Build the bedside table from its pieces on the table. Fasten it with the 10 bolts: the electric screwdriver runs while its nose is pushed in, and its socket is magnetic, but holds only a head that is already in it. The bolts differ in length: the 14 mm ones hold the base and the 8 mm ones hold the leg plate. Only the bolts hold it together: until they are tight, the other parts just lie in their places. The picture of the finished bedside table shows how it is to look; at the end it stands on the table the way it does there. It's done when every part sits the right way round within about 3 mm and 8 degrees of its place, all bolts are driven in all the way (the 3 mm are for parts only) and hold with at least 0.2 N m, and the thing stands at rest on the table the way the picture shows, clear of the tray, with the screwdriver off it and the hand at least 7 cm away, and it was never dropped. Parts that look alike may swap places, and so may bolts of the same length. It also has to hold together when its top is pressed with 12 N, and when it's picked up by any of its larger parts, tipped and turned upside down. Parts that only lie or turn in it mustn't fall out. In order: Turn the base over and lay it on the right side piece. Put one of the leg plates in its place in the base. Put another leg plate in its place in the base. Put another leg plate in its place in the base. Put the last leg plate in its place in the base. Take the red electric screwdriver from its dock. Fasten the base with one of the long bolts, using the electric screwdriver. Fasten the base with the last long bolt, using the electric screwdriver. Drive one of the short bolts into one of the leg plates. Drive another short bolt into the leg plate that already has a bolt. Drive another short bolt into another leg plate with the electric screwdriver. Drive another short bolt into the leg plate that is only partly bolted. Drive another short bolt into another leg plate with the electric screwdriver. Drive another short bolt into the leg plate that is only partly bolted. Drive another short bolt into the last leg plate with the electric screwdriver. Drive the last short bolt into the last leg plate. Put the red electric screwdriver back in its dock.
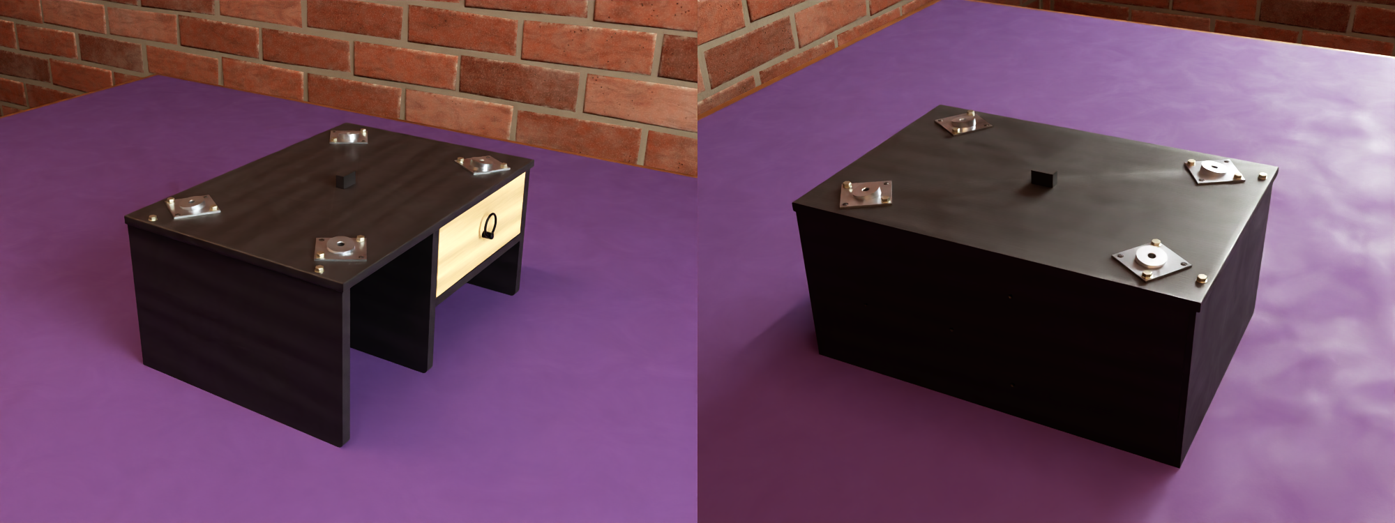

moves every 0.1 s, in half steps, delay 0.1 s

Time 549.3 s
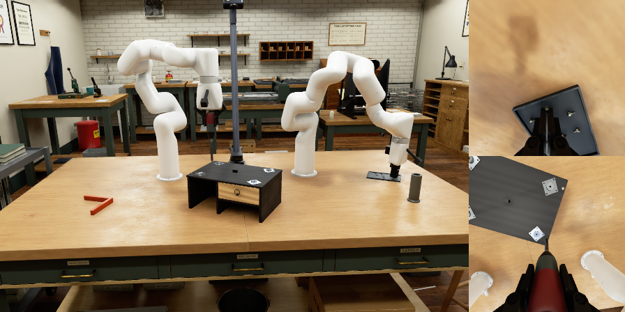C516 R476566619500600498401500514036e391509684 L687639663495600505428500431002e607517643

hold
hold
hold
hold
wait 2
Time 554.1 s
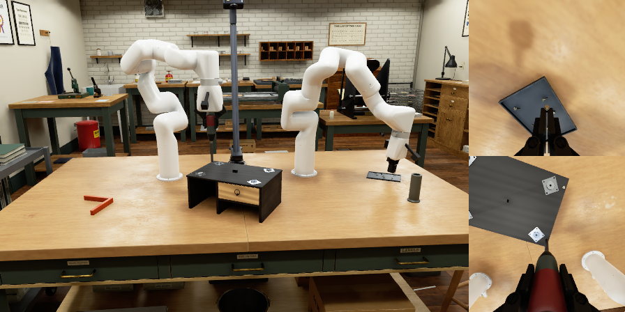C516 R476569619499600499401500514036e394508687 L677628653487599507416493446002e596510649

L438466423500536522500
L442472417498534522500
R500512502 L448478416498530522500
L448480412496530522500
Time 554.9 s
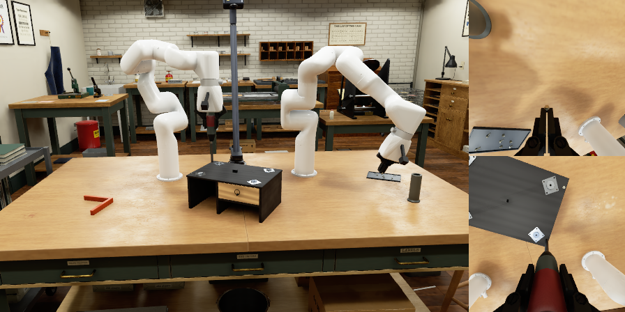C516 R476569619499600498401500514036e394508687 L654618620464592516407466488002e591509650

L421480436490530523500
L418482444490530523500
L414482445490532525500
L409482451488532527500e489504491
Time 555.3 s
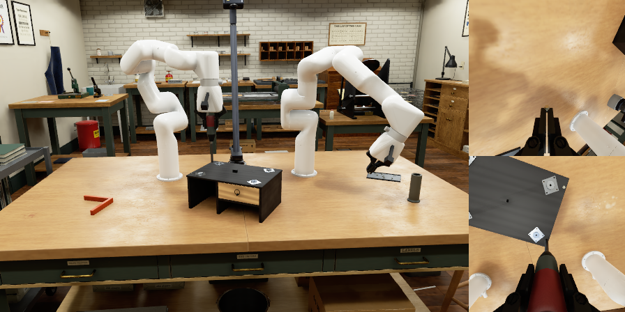C516 R476569619500600498401500514036e394508687 L636614607453586519414451513002e590509650

R500512500 L405482457486530527500
L402484469486530527500
L401486477484530529500
R498512502 L399488484484528529500
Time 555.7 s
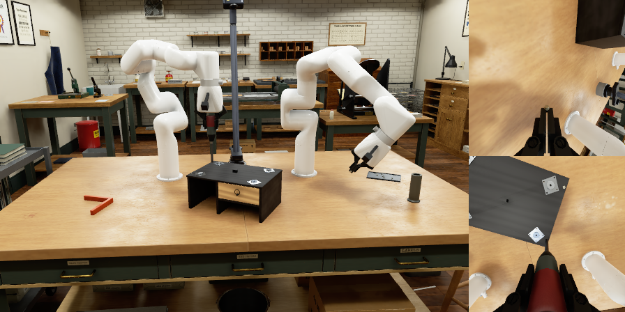C516 R476569619499600499401500514036e394508687 L615610598442578523432438538002e588509650

L400490493482526529500
L400490497480528531500
L402490503480526531500
L399490507478524530500
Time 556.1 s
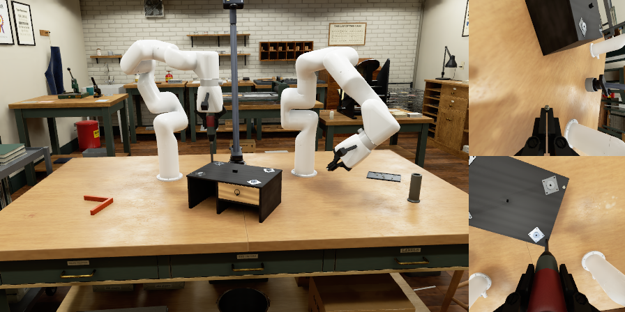C516 R476569619500600499401500514036e394508687 L592607597431567527457432560002e587507653

L401492515476524530500
L398492522476524532500
L402494529476522532500
L403496537473520534500
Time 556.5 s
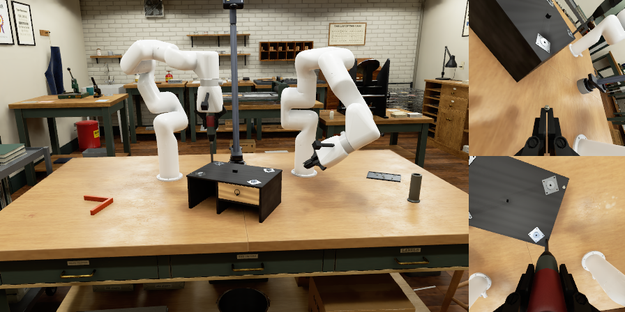C516 R476569619499600499401500514036e394508687 L571605600422555530485438577002e586506657

L400498545471520536500
L410502549469518534500
L418506554469516534500
L423512560469514536500
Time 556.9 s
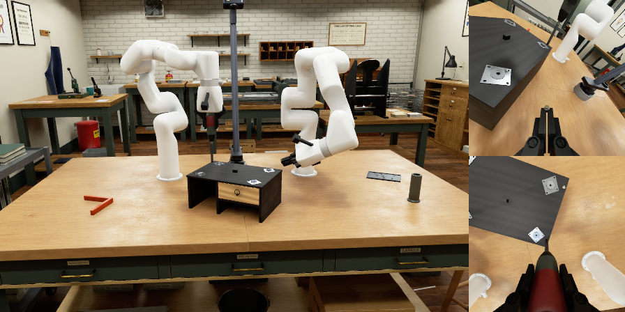C516 R476569619500600499401500514036e394508687 L550605611414540532513456589002e585504662

L429514563469512534500
L440512554476510526500
L453508541485506519500
L468506526491504509500
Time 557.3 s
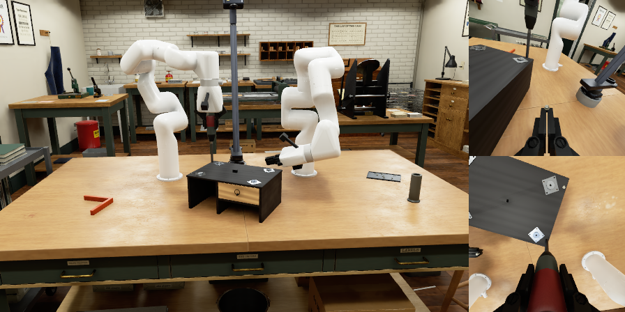C516 R476569619499600499401500514036e394508687 L534608624409526533529481594002e583504662

L485504511
hold
hold
L500500498
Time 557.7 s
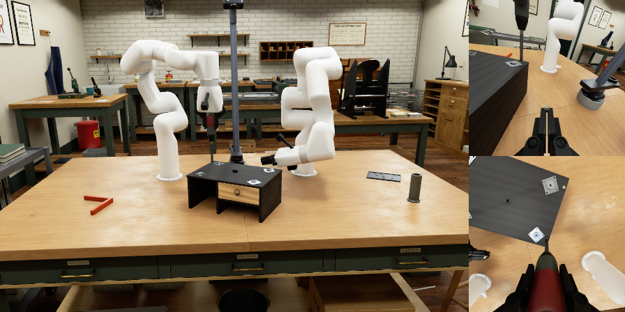C516 R476569619500600499401500514036e394508687 L532609626409525533530483594002e583504662

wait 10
R498506502
R500498502
R500488502
R500482502
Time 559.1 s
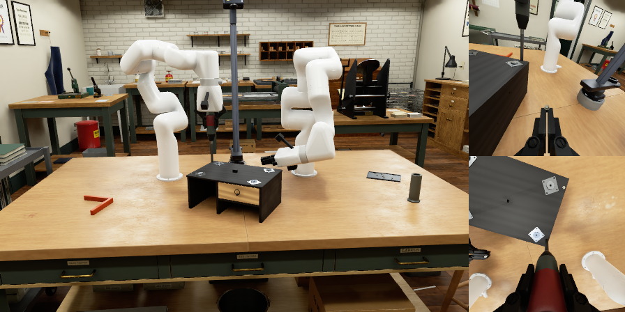C516 R476568619500600498401500514036e394508687 L532609625409525533530483594002e583504662

R502474500
R510474499
R524480500
R544474499
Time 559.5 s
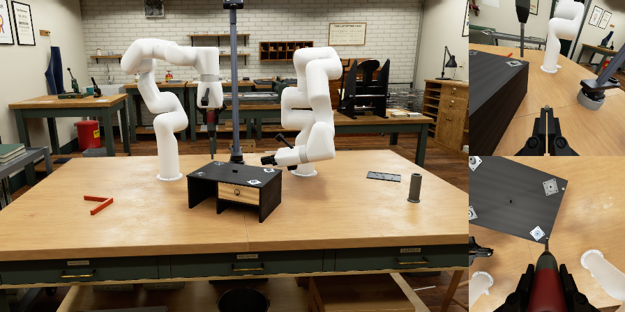C516 R477565619499600499401500514036e395508687 L532609625409525533530483594002e583504662

R566474499
R584478502
R589484513
R593488521
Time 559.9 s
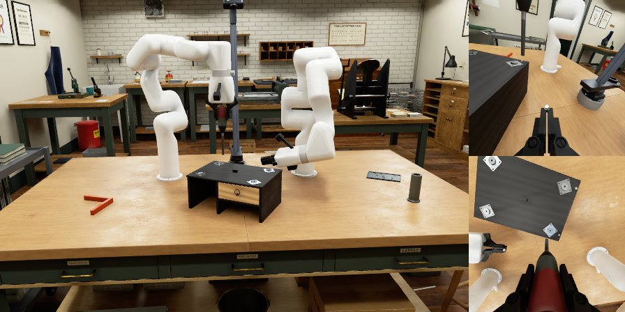C516 R491560619499600499401499514036e404504681 L532609625409526533530483594002e583504662

R590496525 L500500500500500502500
R590502527
R586504524
R577506520
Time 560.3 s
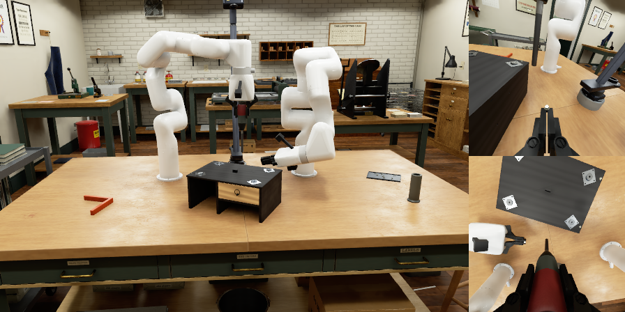C516 R513559625499600499401499514036e420502672 L532609625409525533530483594002e582504662

R561506513
R541508509
R522504504
hold
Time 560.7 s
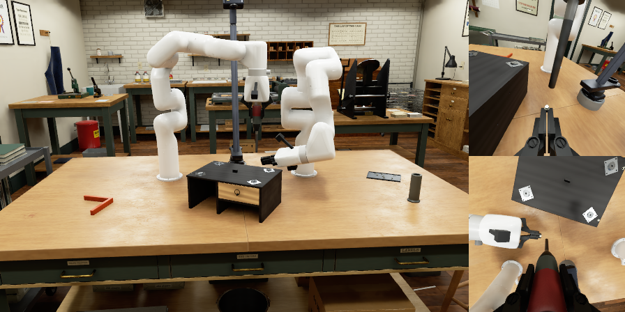C516 R524561628499600499401499514036e426502669 L532609625409525533530483594002e582504662

hold
R500498500
hold
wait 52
L496494504500500502500
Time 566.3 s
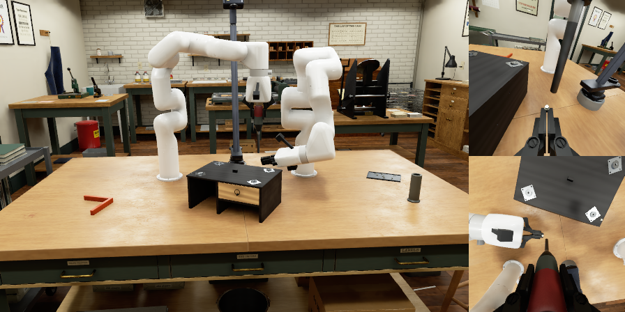C516 R525561628499600499401500514036e427502668 L532609625409525533530483594002e582504662

L489490507502498504500
L487488507504498506500
L487488507504500506500
L492490505502500504500
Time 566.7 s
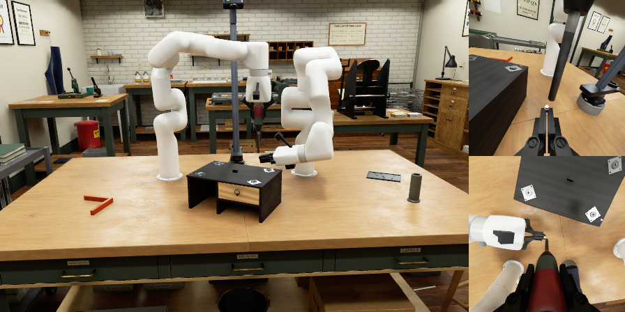C516 R525561628499600499401500514036e427502668 L530607627408521533529483594002e583504663

L496492502
L500492500
L500494500
L500496500
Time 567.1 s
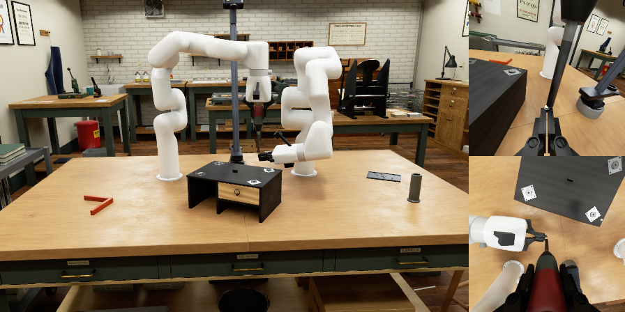C516 R525561628500600499401500514036e427502668 L529605627408520533530482594002e583504664

hold
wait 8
L500498504
L500498506
L500498506
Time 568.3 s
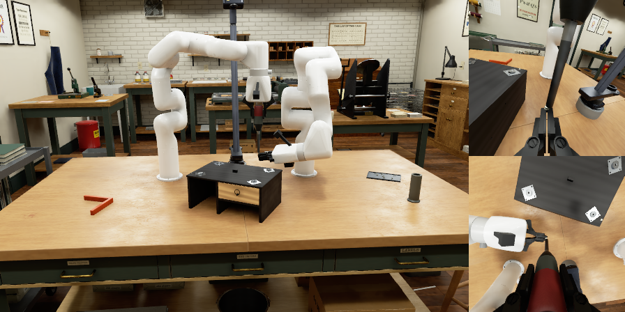C516 R525561628500600499401500514036e427502668 L529605628408520533530483594002e583504665

R500502500500482500500 L500498504496500502500
R500500500500446500500 L500498500490500505500
R500500500500418500500 L500498498485500507500
R500500500498406500500 L498498498486500505500
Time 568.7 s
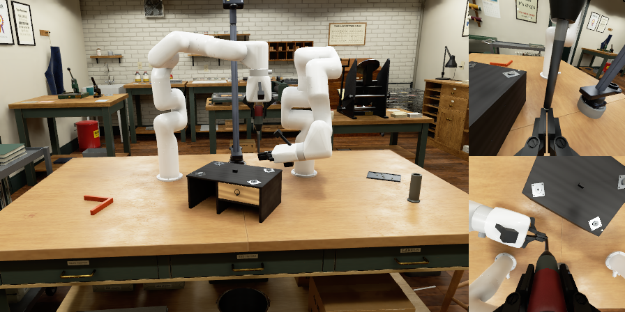C516 R525561628500600499401500487036e427502668 L529605628407520532530488595002e584503666

R500500500498398502500 L498498498486500505500
R500498500500392502500 L498498498488500505500
R500498498500392500500 L500500498492500503500
R500498498500390500500 L500500496496500502500
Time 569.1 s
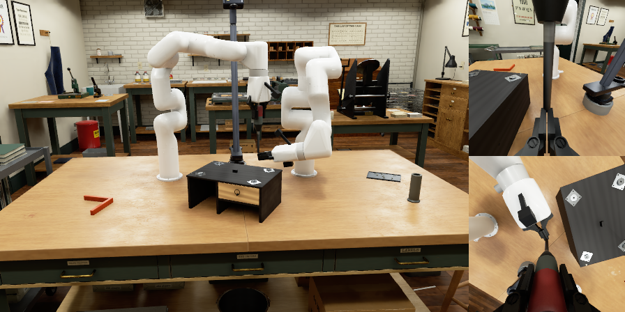C516 R525561628501600499447500415036e426502669 L529604627407520529530499595002e584503667

R502498500498388500500
R502498502500390500500
R500496500500420500500 L500498502
R500496500500484500500
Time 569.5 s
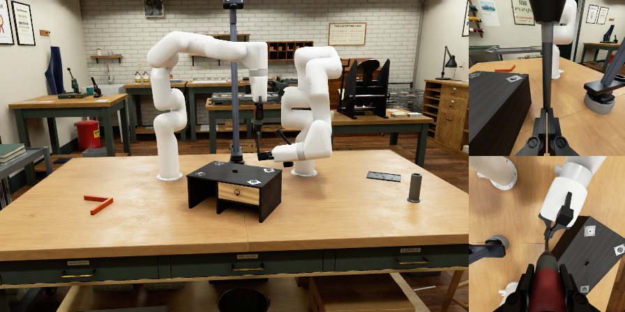C516 R525561628502600500520500402036e426502668 L529604627407520529530500595002e584503667

R500498500500522500500
hold
hold
hold
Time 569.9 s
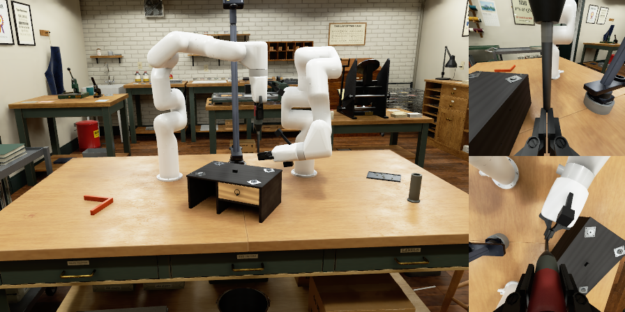C516 R525561628502600500511500401036e426502669 L529604627407520529530500595002e584503667

L500498500
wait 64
L500500500500500500514
L500500500500500500504
hold
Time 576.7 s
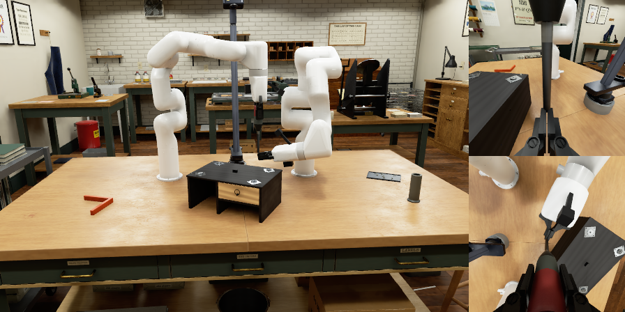C516 R525561628502600500511500401036e426502668 L529604627407520529530500595005e584503667

R500490496 L506500498
R499484492 L516500495
R496478476 L533500486502498498500
R493476455500502500500 L548498477508498495500
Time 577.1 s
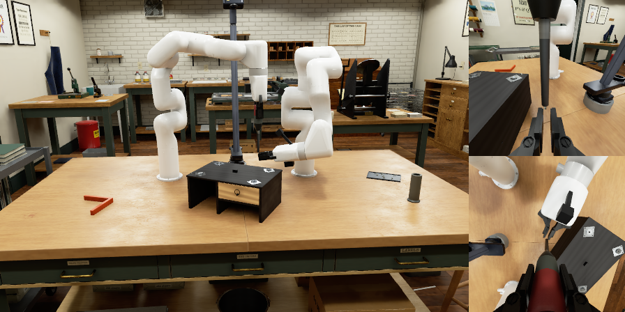C516 R525559627502600500511500401036e426502668 L530604627407520529530500595010e584503667

R491480431 L559494462519494485500
R490488417 L564492453532490476500
R489494405 L570492445540484469500
R489494405 L572492445545482465500
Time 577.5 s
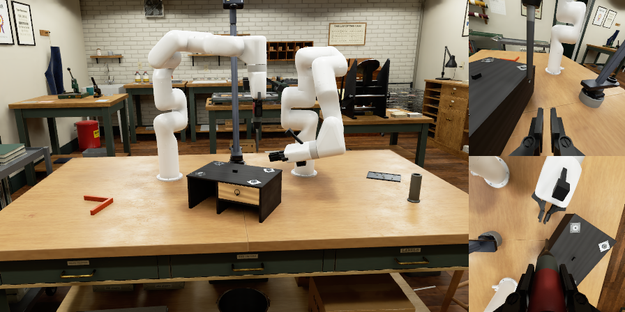C516 R523556613502600500510500401036e430503665 L542603619407526528524483596010e586504665

R489496403 L578494446547480463500
R489500401 L580500452549478464500
R489502401e539518463 L585502458547474463500
R487502403 L591502461545472463500
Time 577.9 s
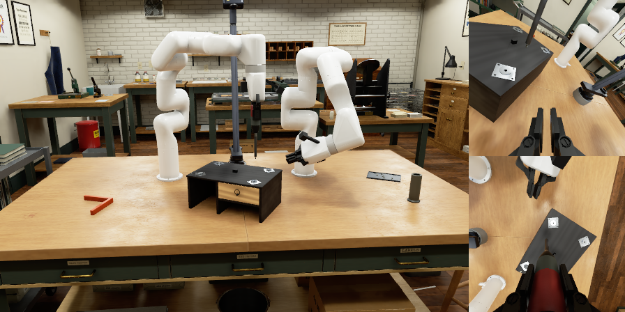C516 R521556589502600500510500401036e439506655 L561602607413543525496443582010e588504664

R487506407 L595502467543470465500e498506480
R487512403 L598502471543468465500
R489516407 L598504477543466465500
R491516411 L595510487541466467500
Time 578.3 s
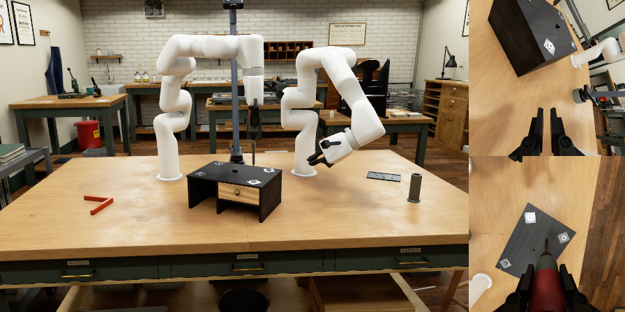C516 R518557570502600500510500401036e445511647 L580602600420556522465427559010e588505661

R494516423 L599512493539462467500
R494522441 L600510501536460469503
R499516466 L598512507534462470500
R497512482 L603514514532458468500
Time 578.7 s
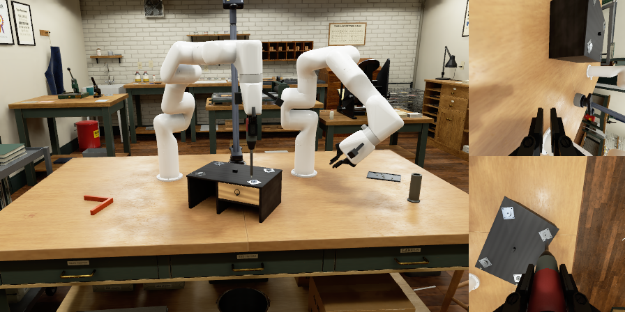C516 R517562554502600500510500401036e451519636 L601604599429568519436427522010e589506657

R500504496 L597514521530458470497
L598514527528458472500
L594518533526458474500e501504488
R500498500 L589520539524456474500
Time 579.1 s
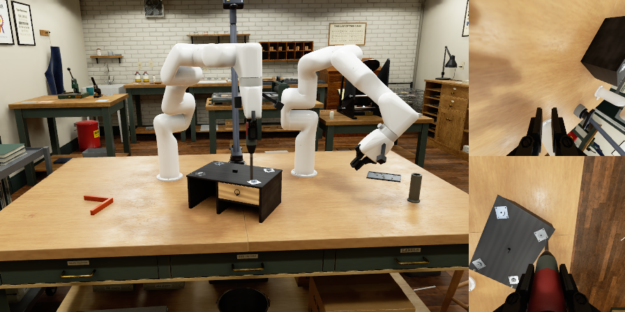C516 R516564552502600500510500400036e452519635 L626608604441580515420445477011e591508653

L587518547524454474500
L582518552522454474500
L580518556518454475500e502500502
L580516562516454475500
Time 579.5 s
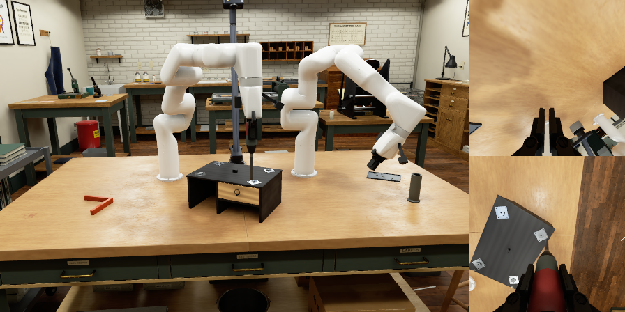C516 R516564552502600500510500400036e452520634 L643612613452587511424465445006e591508653

L573518566516454477500
L565520571514456479500
L558522581511456481500
L552520584509456481500e500498504
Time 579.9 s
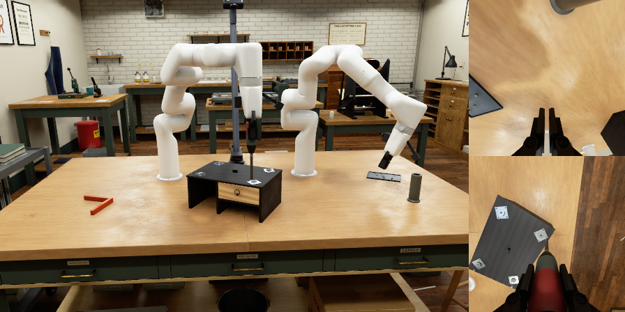C516 R516564552502600500510500400036e452520635 L660616627464593507444485418006e592508653

L548524588509456481500
L546526584507456481500
L550528584505452480500
L556530576503450480500
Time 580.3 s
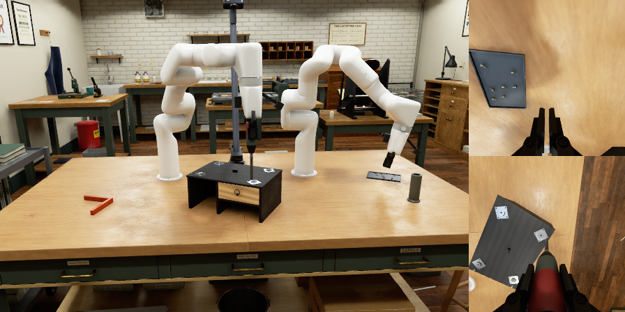C516 R516564552502600500510500400036e452520634 L671621646475597503474497403006e593508653

L555532570503450482500
L549538566503452482500
L536538551501462486500
L522536530501476490500
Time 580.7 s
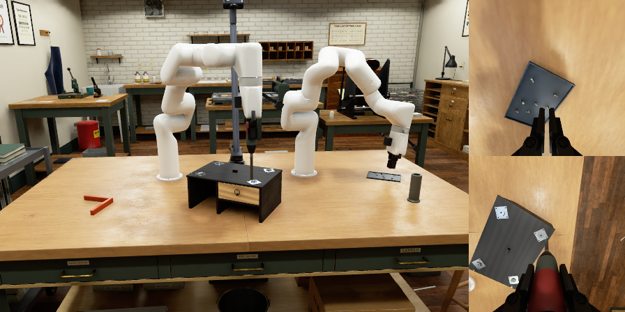C516 R516564552502600500510499400036e452519635 L684629664489599499516500401006e602513647

L513528515500488494500
L504520504
hold
hold
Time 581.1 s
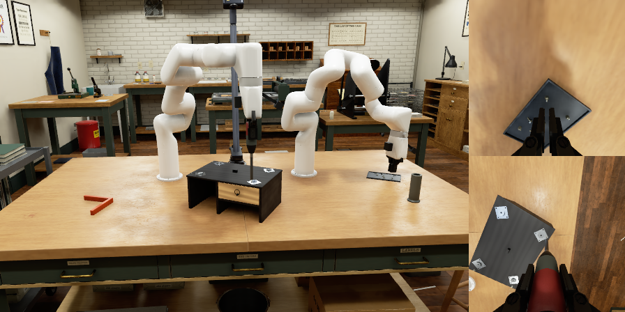C516 R516564552502600500510500400036e452520634 L686634667492600498524500403006e606515646

hold
hold
hold
hold
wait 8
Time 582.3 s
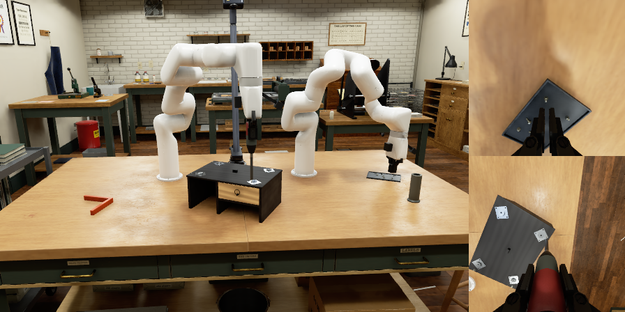C516 R516564552502600500510500400036e452520634 L686634667493600498523500403006e605515646

hold
hold
hold
hold
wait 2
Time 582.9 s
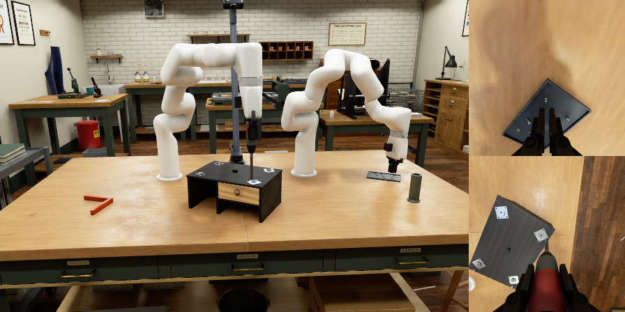C516 R516564552502600500510500400036e452520634 L686634667493600498523500403006e605515646

hold
hold
hold
hold
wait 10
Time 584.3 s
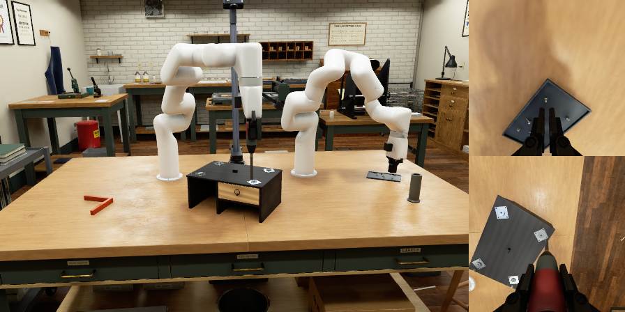C516 R516564552502600500510500400036e452520634 L686634667493600498523500403006e605515646

hold
hold
hold
hold
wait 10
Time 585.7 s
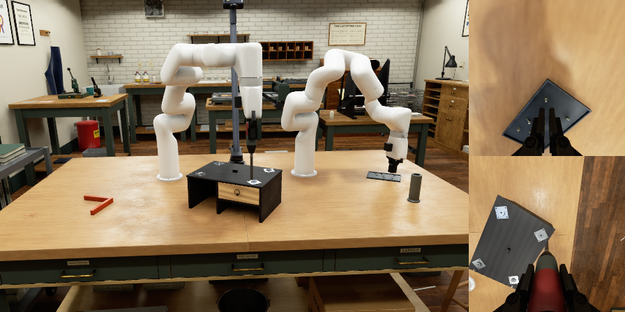C516 R516564552502600500510500400036e452520634 L686634667493600498523500403006e605515646

hold
hold
hold
hold
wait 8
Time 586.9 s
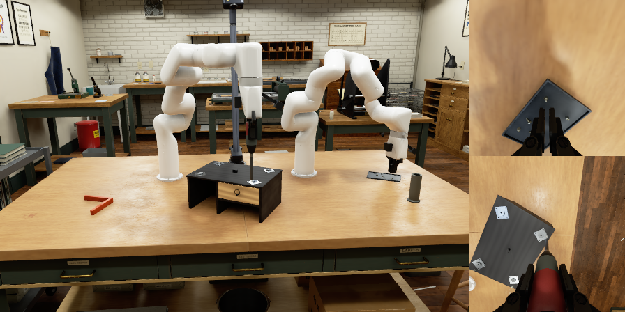C516 R516564552502600500510500400036e452520634 L686634667493600498523500403006e605515646

L500504500
R502502500 L498512500e503506490
R504506500 L496516500
R506508500 L496516502
R506508502 L500514502500500498500
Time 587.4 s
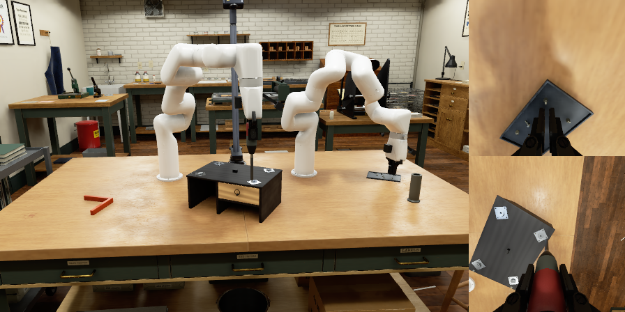C516 R517564551502600500510500400036e452520634 L686636667492600498523500403006e606516644

R502506502 L500510500
L500508500
R496498500 L500506500
R496498500 L500504500
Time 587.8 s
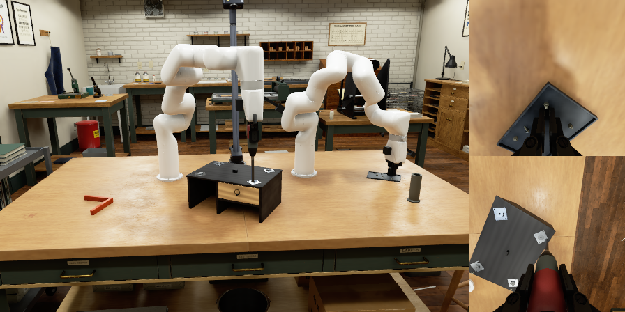C516 R517566552502600500510500400036e452519635 L686639667493600498523500403006e607517644

R498498496 L504504502
R502498496 L508504505
R504498500 L508504503
R504498504 L508504503
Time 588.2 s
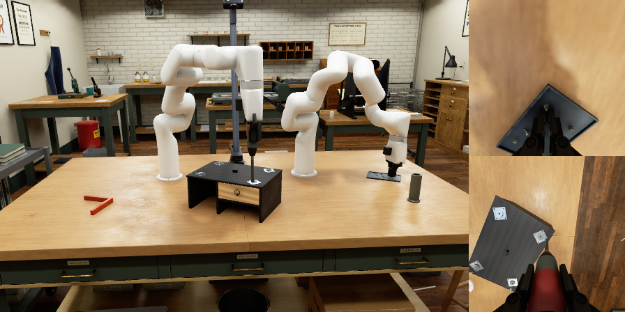C516 R517566551502600500510500400036e452520634 L686639667493600498523500403005e608517644

R502498506
R498500504 L504504500
R494498498 L504504500
R494500496 L504504500500500500495
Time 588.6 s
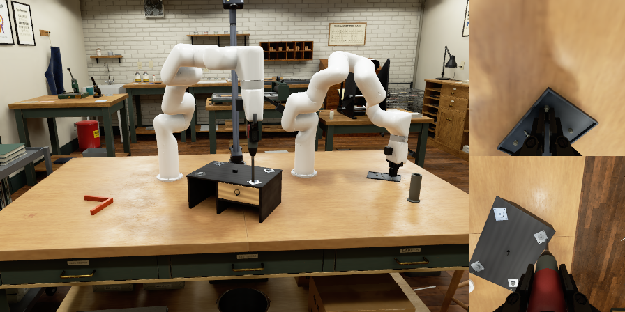C516 R517566552502600500510499400036e452519635 L687639667493600498524500403005e609517643

R500500494
R504500496 L502504502
R506502500
R504502504 L500504500
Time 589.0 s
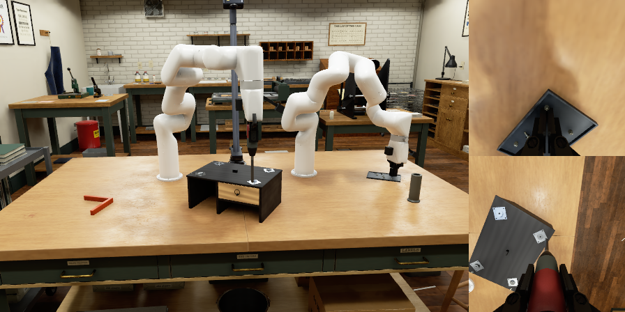C516 R517566551502600500510500400036e452520634 L688639668493600498524500403002e609518643

R500502504
R498504502
hold
hold
